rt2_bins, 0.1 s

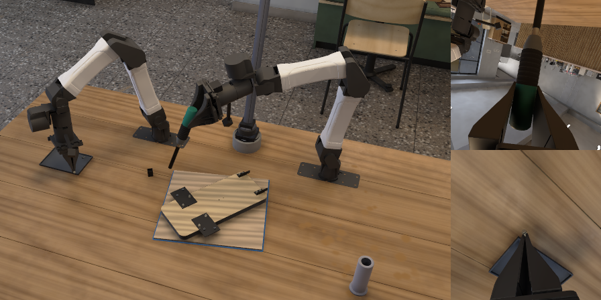R 352 -472 45, 12 3 -99, 77 -63 8, 1. L 283 -94 277, 66 -72 -22, 72 68 -9, 30. Camera 1355 363 1150, -73 -24 -64, -32 95 1

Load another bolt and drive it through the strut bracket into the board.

0 133 144 130 133 120 135 255 128 128 128 128 128 128 188
